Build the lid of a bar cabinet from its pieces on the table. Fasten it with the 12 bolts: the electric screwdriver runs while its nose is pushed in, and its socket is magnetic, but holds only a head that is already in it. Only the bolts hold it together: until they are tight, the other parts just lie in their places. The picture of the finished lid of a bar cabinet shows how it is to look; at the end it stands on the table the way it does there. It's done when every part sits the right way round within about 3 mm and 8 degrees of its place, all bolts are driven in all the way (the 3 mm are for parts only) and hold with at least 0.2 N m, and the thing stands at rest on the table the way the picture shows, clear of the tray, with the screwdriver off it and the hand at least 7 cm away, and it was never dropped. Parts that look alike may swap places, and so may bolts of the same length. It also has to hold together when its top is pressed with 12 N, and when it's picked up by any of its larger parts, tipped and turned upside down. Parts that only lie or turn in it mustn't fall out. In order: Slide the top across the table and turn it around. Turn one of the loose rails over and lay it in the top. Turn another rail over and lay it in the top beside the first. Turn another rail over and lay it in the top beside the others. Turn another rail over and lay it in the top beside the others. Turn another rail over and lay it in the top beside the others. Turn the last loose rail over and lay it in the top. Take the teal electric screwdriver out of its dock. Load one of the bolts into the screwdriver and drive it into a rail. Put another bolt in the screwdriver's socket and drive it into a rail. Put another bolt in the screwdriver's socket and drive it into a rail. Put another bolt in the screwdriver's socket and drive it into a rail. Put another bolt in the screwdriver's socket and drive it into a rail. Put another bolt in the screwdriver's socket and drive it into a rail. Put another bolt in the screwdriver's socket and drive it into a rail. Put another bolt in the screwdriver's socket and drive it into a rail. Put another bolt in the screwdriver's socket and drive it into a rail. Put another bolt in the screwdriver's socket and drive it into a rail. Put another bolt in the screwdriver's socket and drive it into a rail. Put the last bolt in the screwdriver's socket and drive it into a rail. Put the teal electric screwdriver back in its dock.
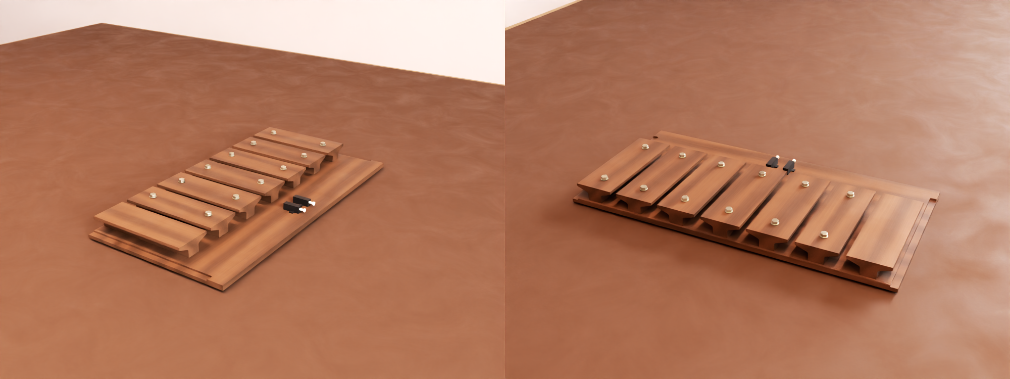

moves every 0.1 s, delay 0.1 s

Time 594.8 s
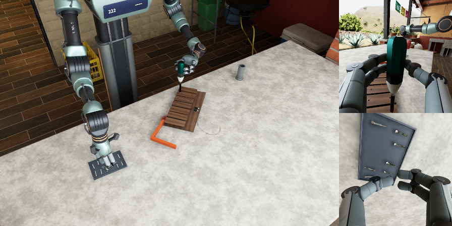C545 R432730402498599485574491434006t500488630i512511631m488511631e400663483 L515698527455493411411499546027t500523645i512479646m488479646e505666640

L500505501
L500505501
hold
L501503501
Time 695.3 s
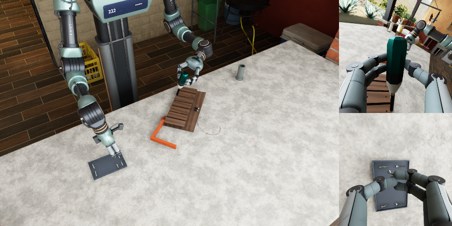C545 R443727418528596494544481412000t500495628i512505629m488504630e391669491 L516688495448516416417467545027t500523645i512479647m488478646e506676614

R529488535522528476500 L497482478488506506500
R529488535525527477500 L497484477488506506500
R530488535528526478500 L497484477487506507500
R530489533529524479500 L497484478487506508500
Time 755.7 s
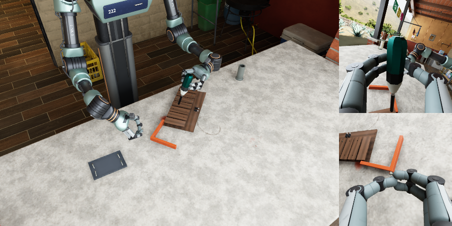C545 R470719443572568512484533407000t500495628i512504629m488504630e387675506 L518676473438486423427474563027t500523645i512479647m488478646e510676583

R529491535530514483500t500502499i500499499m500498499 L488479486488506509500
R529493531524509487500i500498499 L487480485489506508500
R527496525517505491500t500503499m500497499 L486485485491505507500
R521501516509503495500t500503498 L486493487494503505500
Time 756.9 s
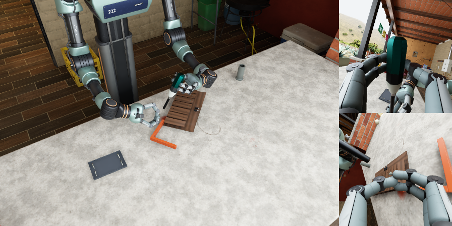C545 R487716459589541520481573435000t500495628i512504630m488503630e394678514 L508671463435461435438477575027t500523645i512479647m488478646e506673567

L499498501499500500500
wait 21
Lt500474489
hold
hold
hold
hold
hold
hold
hold
hold
hold
hold
hold
hold
hold
hold
R499499501500499500500
R499499500501497500500 L499499501
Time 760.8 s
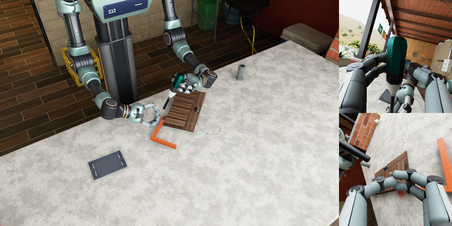C545 R487716459589541520481573435000t500495628i512504630m488503630e394678514 L508671463435461435438478575027t500523645i512479647m488478646e506673567

R500499499502494500500 L498501501
R500499499504489501500 L497504500
R500500500506485501500 L495506500
R500499499508481502500 L494507500
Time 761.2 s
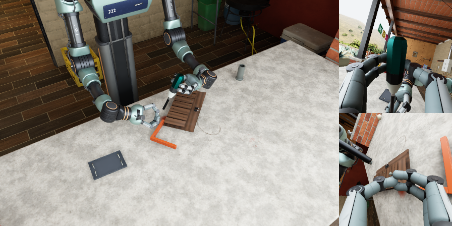C545 R487716459586541532488576436000t500495628i512503630m488503630e399675506 L507672463435461435438478575027t500523645i512479647m488478646e506673567

R500499499509479502500 L494507500
R500498500508480502500 L495506501
R499498501506484502500 L496505501
R499498502504489501500 L497503501
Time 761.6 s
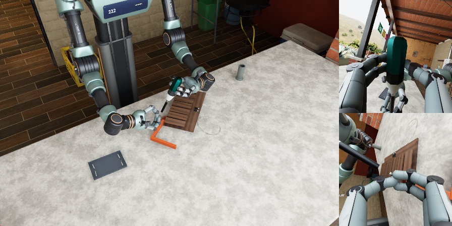C545 R487716459572537559503583444000t500495628i512503630m488503630e410665489 L505676463435461435438478575027t500523645i512479647m488478646e505673566

R500498502503494501500 L498500501
hold
hold
hold
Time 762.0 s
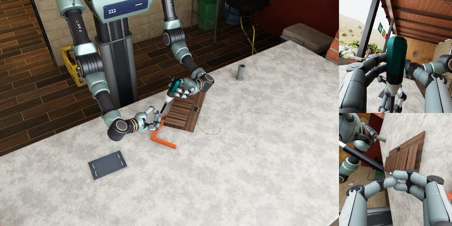C545 R487716459567535565507585448000t500495628i512503630m488503630e414661485 L505677463435461435438478575027t500523645i512479647m488478646e505672566

hold
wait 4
R499498502
hold
hold
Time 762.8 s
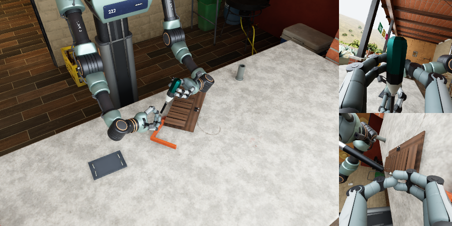C545 R487716459567535565506585448000t500495628i512503630m488503630e414661485 L505677463435461435438478575027t500523645i512479647m488478646e505672566

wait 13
R500496502
R501493503
R502492503
R502493502
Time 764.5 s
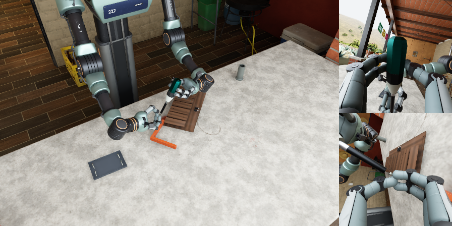C545 R488715460567535565506585448000t500495628i512503630m488503630e413662486 L505677463435461435438478575027t500523645i512479647m488478646e505672566

R501495502
R500496502
R500497502
hold
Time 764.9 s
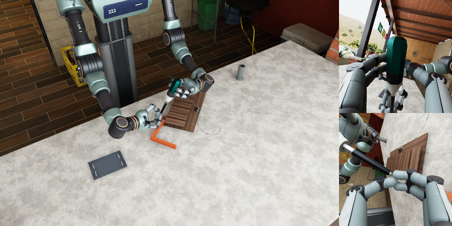C545 R488713460567535565506585448000t500495628i512503630m488503630e413663487 L505677463435461435438478575027t500523645i512479647m488478646e505672566

hold
R500498501
hold
R499497502
R499497502
R500497501
hold
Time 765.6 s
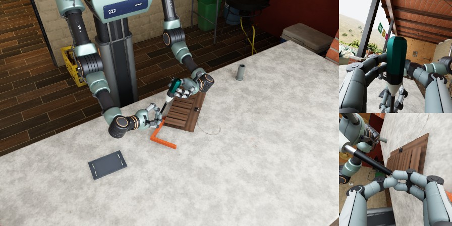C545 R488713460567535565506585448000t500495628i512503630m488503630e413663487 L505677463435461435438478575027t500523645i512479647m488478646e505672566

hold
hold
hold
hold
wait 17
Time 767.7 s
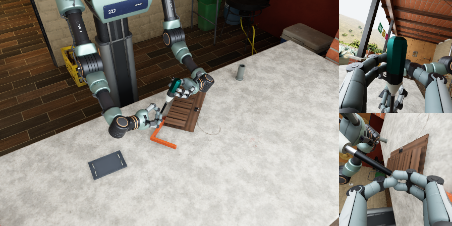C545 R489712460567535565506585448000t500495628i512503630m488503630e413663487 L505677463435461435438478575027t500523645i512479647m488478646e505672566

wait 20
Rt500501499i500500499m500499499
Rt500497500i500504500m500504500
Rt500493501i500507501m500507501
Ri500507501m500507501
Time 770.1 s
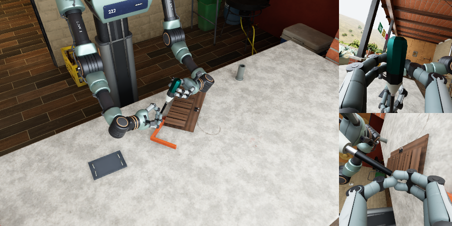C545 R489712460567535565506585448000t500493628i512506630m488506630e413663487 L505677463435461435438478575027t500523645i512479647m488478646e505672566

Rt500494502i500506501
Rt500497501i500503500
Rt500499500i500501500
hold
hold
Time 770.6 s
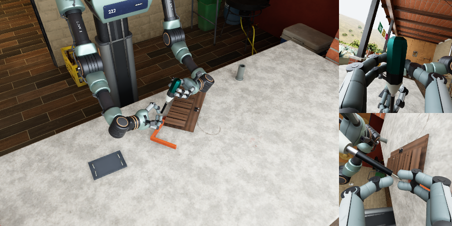C545 R489712460567535565506585448007t500488629i512512630m488511631e413663487 L505677463435461435438478575027t500523645i512479647m488478646e505672566

hold
R497497498 L501494502
R493495494499499500500 L503490504
R485493487495498498500 L506490514501498498500
R478494481491496497500 L507494527501496496500
